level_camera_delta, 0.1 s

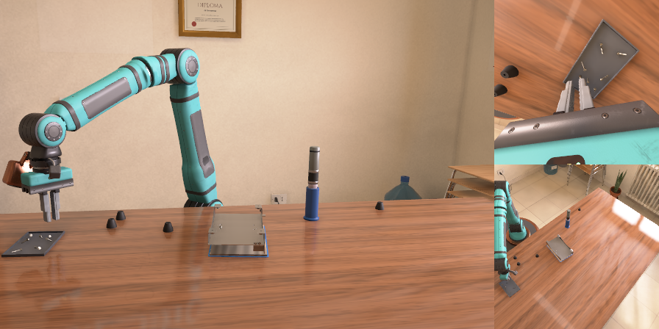R -502 356 1007, 1 100 0, -62 1 -78, 11. Base. Camera 418, 0 21 98, 100 -2 0

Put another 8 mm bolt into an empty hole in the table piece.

R467518501493510494500 B500500500
